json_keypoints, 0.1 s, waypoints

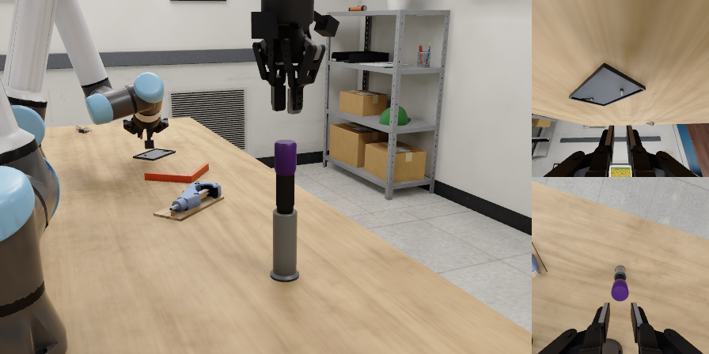R 475 -357 1056, 0 0 -100, 30 -96 0, 28. L 407 511 838, 6 81 -59, -100 9 2, 16. Camera 148 -1066 1163, 37 89 -29, 92 -38 0
{"right": {"points": [475.5, -356.9, 1175.5, 468.3, -333.6, 1055.6, 482.6, -379.8, 1055.5]}, "left": {"points": [399.7, 413.9, 908.3, 389.2, 512.5, 838.3, 425.3, 509.2, 837.7]}}

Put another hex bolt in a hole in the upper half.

{"right": {"points": [475.5, -357.2, 1175.5, 468.2, -333.8, 1055.5, 482.8, -379.9, 1055.4]}, "left": {"points": [397.7, 411.8, 869.4, 387.4, 511.7, 801.3, 423.5, 507.9, 799.9]}}
